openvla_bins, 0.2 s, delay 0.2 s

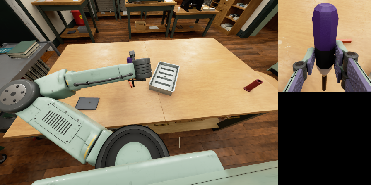R -48 -141 572, -24 -22 94, 95 -26 18, 30. Base. Head -8 54. Camera 1338, 0 -59 -81

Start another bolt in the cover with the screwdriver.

166 124 124 152 123 134 0 128 128 128 128 128
